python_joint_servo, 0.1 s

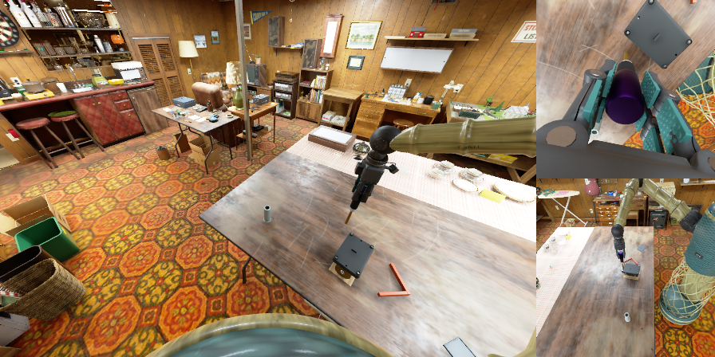R joints 149 58 23 119 109 66 -26, 616 -387 1147, 1 1 -100, -91 41 -1, 33. Torso joints 773. Camera 136 2 1632, 77 -5 -63, -6 -100 0
arm.servo_j([2.601, 1.014, 0.403, 2.076, 1.908, 1.157, -0.457])
arm.gripper.move(0.033)
torso.move(0.773)

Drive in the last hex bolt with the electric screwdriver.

arm.servo_j([2.603, 1.020, 0.400, 2.073, 1.907, 1.159, -0.463])
arm.gripper.move(0.000)
